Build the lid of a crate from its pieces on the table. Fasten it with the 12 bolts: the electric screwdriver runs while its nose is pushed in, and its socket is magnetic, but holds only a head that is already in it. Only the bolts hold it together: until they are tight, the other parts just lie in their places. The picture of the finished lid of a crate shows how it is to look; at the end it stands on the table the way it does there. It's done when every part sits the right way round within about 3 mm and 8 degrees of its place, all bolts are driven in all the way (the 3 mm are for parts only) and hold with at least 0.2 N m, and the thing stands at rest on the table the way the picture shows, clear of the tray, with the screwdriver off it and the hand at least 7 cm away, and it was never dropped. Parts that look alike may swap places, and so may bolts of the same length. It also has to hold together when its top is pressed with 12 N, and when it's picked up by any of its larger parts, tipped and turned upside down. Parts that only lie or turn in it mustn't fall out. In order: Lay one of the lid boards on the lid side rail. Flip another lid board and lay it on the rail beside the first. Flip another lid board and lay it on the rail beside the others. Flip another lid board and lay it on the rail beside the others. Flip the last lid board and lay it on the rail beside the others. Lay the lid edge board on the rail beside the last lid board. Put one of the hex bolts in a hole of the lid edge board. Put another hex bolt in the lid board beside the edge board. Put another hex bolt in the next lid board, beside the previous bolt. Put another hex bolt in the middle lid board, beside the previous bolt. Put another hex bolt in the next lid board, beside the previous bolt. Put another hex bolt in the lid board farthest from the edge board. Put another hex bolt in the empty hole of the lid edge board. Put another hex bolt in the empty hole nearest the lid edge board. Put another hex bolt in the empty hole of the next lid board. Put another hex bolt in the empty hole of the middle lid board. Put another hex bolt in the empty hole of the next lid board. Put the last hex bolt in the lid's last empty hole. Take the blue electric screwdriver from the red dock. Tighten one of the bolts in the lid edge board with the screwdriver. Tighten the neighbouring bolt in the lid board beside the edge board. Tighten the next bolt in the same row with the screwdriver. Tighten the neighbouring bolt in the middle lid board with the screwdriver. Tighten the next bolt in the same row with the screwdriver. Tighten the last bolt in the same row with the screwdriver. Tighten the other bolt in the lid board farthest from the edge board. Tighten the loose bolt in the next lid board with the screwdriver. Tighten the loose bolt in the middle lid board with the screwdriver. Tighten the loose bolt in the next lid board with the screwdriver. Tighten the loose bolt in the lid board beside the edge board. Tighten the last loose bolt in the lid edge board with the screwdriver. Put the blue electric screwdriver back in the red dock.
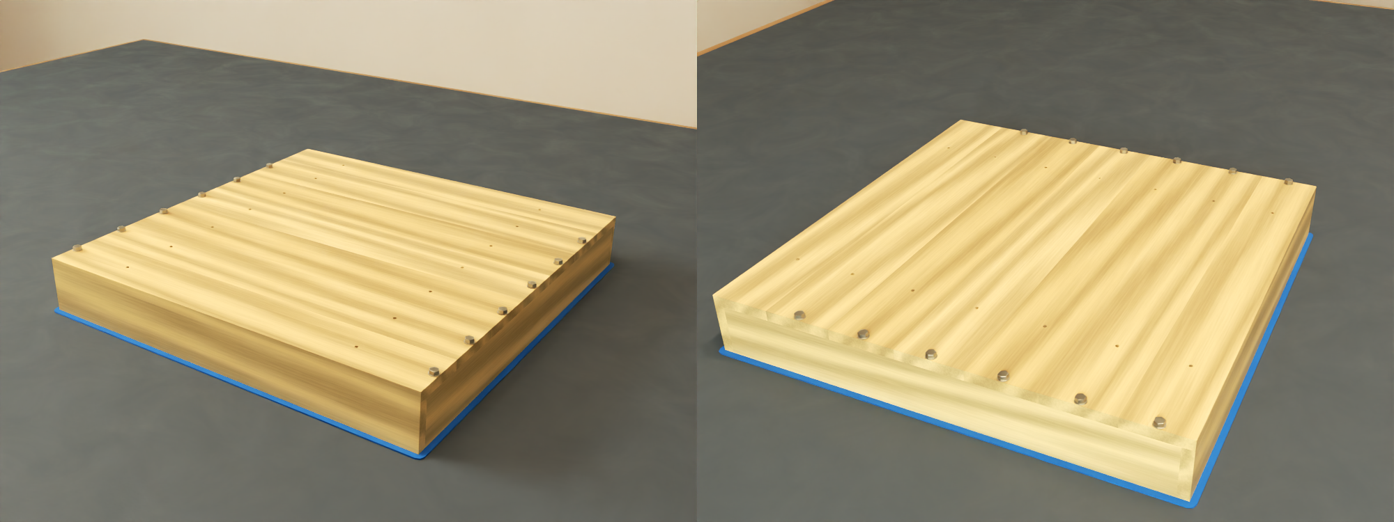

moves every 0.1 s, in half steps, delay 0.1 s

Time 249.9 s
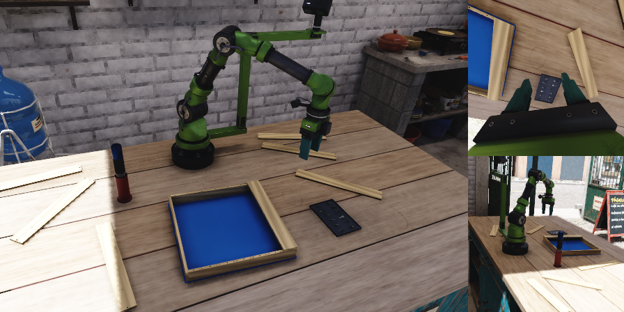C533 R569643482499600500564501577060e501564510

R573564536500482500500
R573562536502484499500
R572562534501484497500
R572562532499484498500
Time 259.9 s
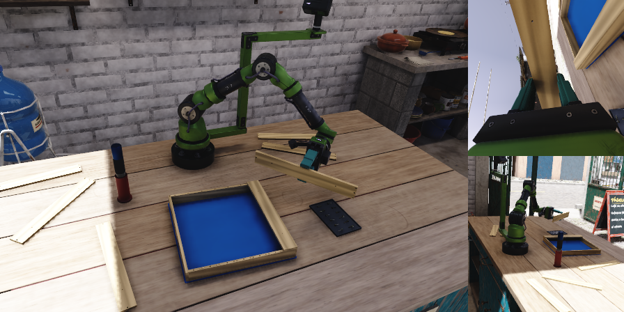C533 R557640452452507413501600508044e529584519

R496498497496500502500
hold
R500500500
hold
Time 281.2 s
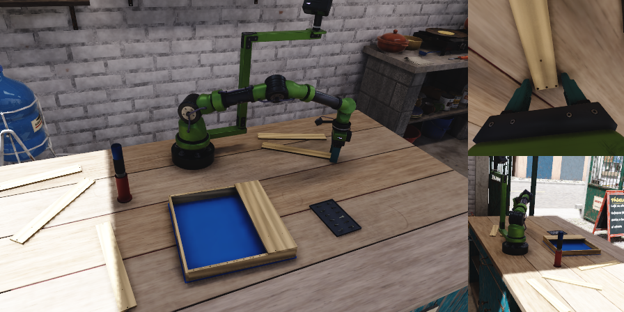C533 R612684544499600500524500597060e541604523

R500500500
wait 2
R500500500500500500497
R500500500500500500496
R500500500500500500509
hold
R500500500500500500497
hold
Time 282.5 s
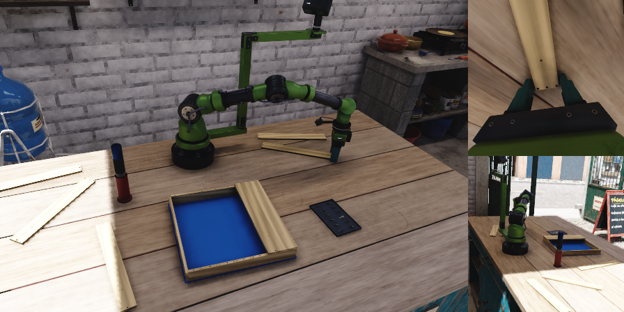C533 R612684544500600500524500597055e541604523

R500500500500500500497
R500500500500500500497
hold
hold
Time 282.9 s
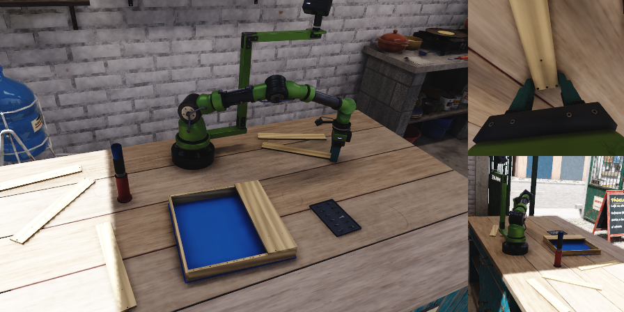C533 R612684544500600500524500597050e541604523

R500500500500500500497
hold
R500500500500500500497
hold
hold
R500500500500500500496
R500500500500500500509
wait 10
R500496500
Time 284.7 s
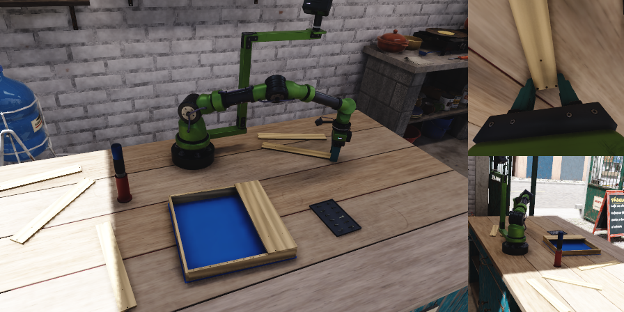C533 R612684544500600500524500597045e541604523

R500486500
R500472500
R497450499500496500500
R494430497500492500500
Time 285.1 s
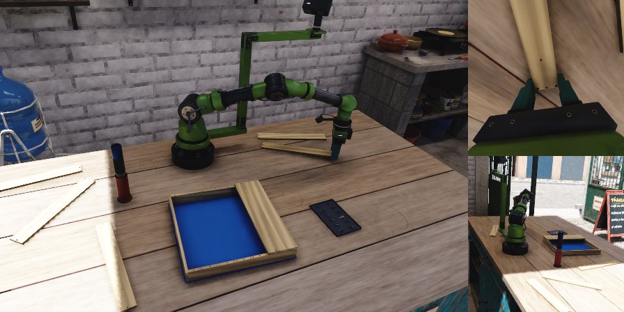C533 R612680544500600500524500597045e540603523

R490414494500486500500
R485406492500478500500e476456490
R478404489498472501500
R474408489499468503500
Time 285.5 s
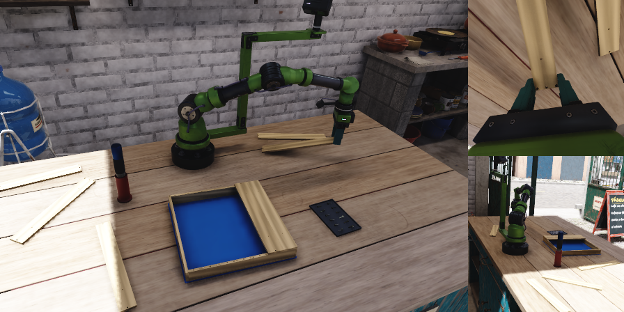C533 R609661543500600500511500599045e536593522

R472410490501464502500
R471410488500464500500
R470412486500464500500
R470414486498462501500
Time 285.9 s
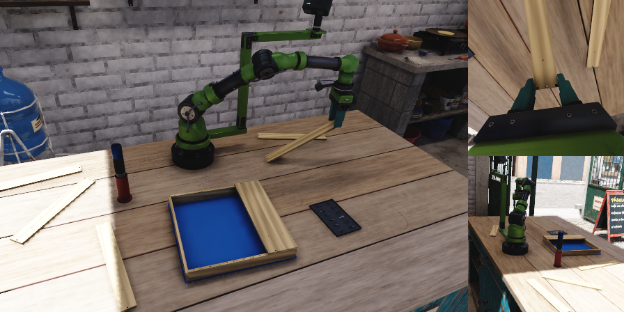C533 R603641540500600500485500599045e529583520

R469420489498462501500
R469426489500462500500
R471432488501464502500
R473438487499464503500
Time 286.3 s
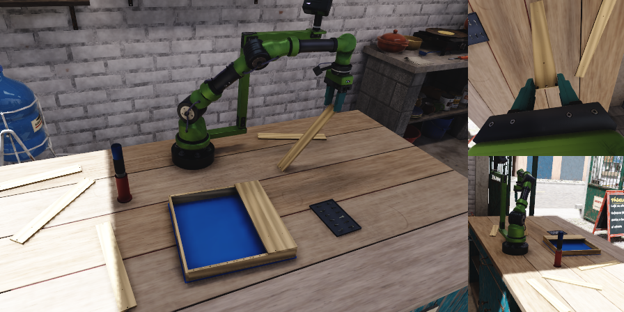C533 R596624537500600500458500591045e521575520

R474448489498466501500
R476456490500468500500
R476464490500472500500
R479472491500474500500
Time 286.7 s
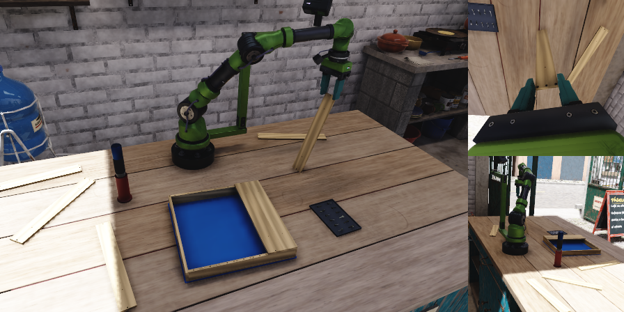C533 R591613535500600500437500577045e517571520

R480476492500474500500
R477478492500474500500
R475480491500468500500e477486487
R471484488500464500500
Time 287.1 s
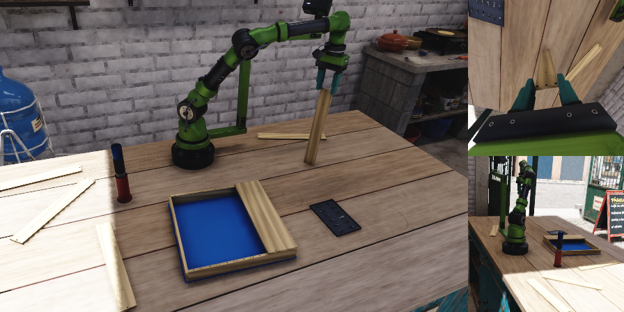C533 R586608533500600500422500563045e512567520

R471490488499464503500
R476492490498470501500
R483496493500480500500
R489498497500488500500
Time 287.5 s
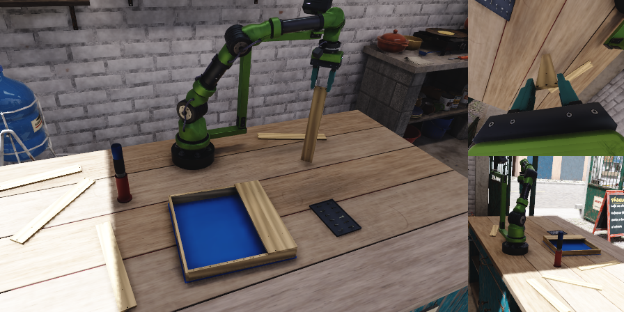C533 R581605531500600499409500542045e506564517

hold
hold
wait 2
R499500498500500500490
R499500498504500498500
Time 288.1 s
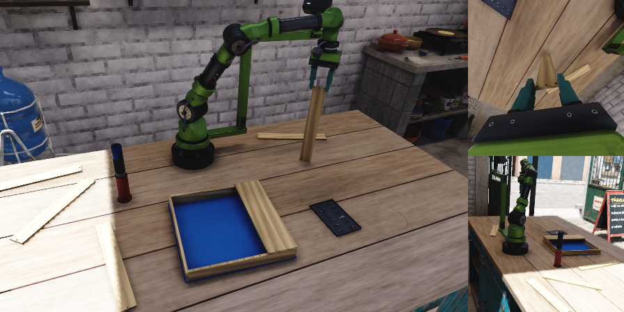C533 R580605531500600499408500539045e505564517

R499500498509500495500
R497502495517500493500
R496504493527498490500
R496508488534500487500
